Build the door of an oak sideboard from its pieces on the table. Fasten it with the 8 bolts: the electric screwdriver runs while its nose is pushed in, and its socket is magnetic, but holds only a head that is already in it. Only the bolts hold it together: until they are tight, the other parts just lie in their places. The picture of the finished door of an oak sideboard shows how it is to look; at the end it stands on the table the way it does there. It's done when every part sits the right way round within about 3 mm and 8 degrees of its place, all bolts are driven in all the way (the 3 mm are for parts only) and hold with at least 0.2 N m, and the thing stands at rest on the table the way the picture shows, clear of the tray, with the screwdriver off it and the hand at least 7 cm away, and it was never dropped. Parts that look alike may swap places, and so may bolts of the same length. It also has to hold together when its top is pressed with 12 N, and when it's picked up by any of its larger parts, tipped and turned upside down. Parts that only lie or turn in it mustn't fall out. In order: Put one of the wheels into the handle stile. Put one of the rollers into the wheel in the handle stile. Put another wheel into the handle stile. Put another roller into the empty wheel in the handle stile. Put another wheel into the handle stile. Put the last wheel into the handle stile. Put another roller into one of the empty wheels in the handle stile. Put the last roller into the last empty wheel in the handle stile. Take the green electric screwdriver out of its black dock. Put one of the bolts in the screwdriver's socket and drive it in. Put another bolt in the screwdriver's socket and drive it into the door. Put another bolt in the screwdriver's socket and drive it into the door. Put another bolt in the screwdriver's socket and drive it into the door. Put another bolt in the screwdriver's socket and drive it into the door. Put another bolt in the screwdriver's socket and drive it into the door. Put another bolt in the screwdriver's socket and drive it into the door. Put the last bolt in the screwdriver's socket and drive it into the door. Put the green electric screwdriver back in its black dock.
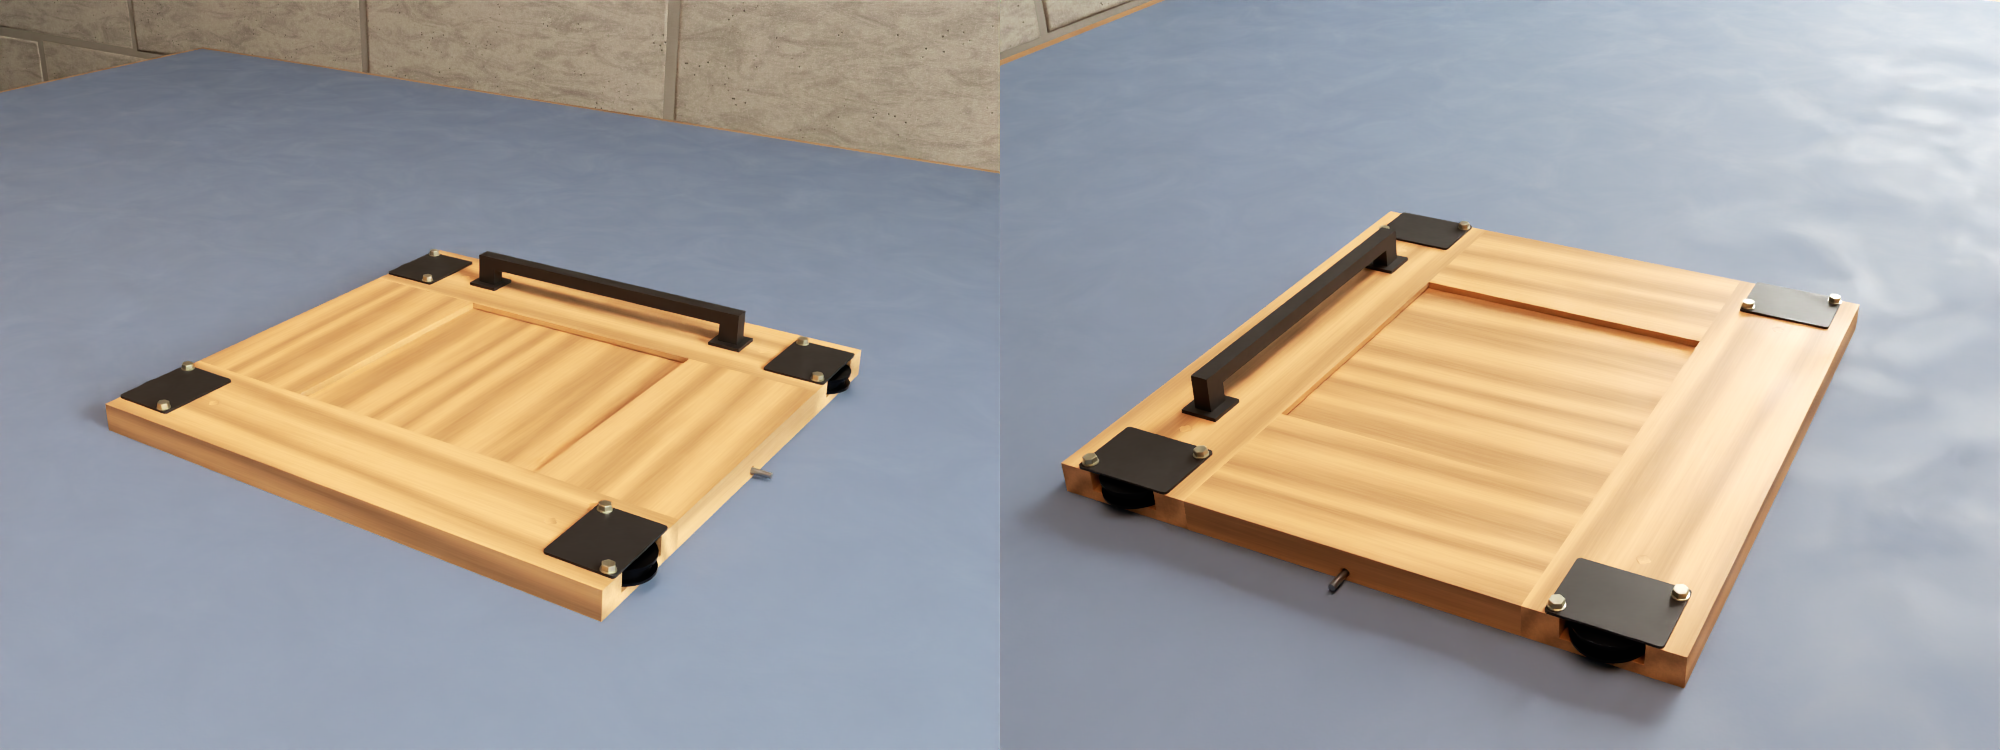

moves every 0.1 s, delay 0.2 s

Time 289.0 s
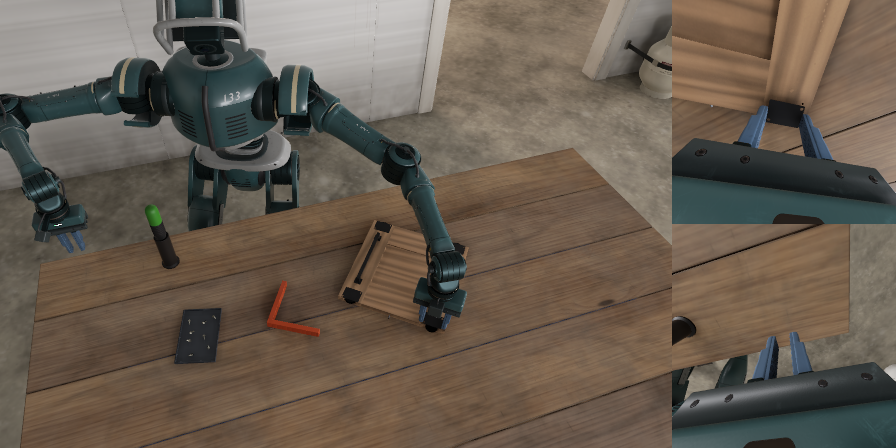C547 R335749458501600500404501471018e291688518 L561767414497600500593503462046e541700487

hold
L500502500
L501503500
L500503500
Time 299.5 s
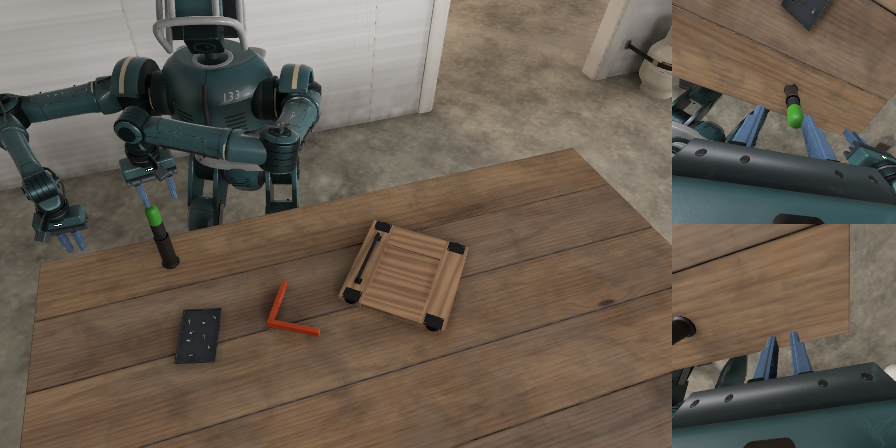C547 R335749458501600500404501471018e291688518 L393711465503600502408504461053e466667458

L490504504500505501500
L496503502
hold
L500500500
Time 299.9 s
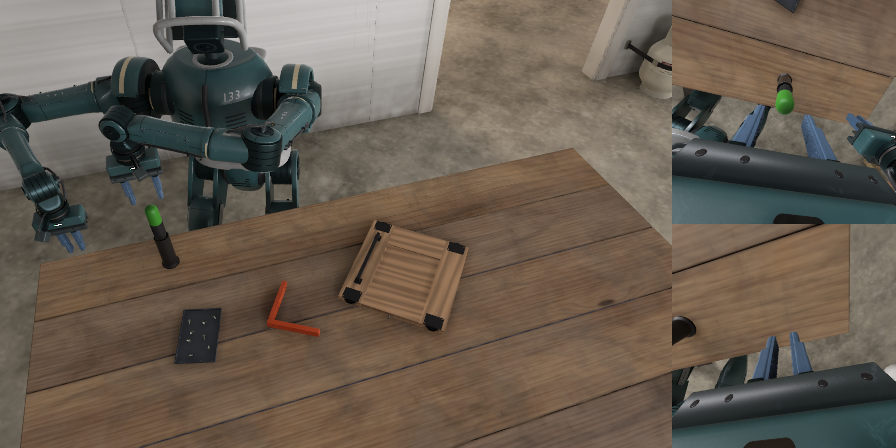C547 R335749458501600500404501471018e291688518 L387713467503600501405503470053e461667459

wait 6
L500503500
L499506500
L499513500
L500519500
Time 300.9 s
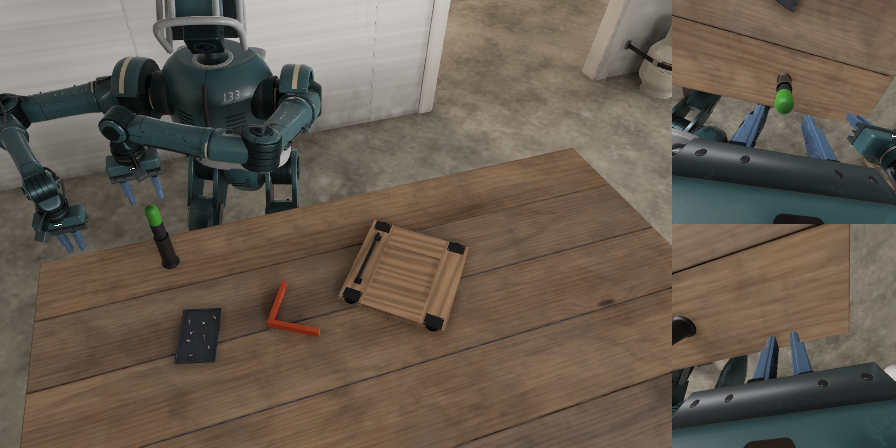C547 R335749458501600500404501471018e291688518 L387713467503600501405503469053e461668458

L500525499
L500529499
L500531500
L501529501
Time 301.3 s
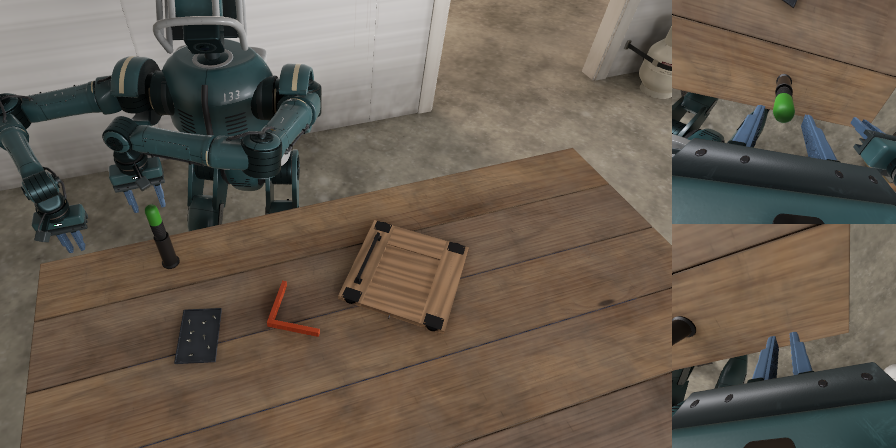C547 R335749458501600500404501471018e291688518 L387721467503600501405503469053e461672458

L500523500
L499518499
L500512500
L501506500
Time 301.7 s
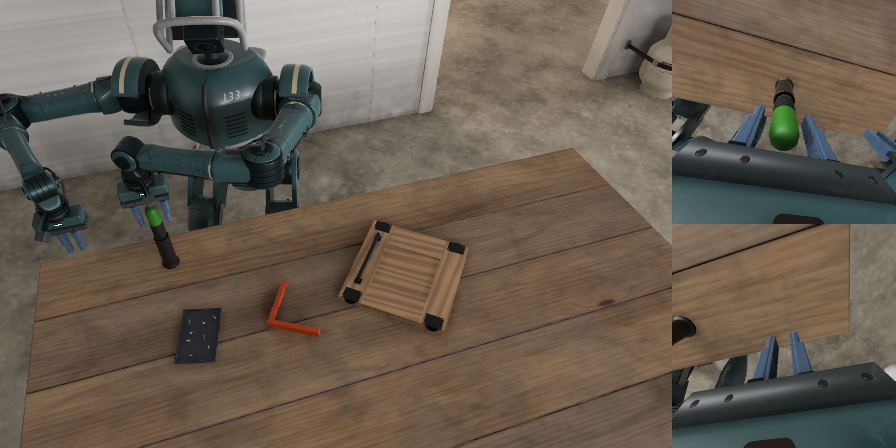C547 R335749458501600500404501471018e291688518 L387733467503600501405503469053e461678457

L500502500
L500501500
hold
L500500500500500500460
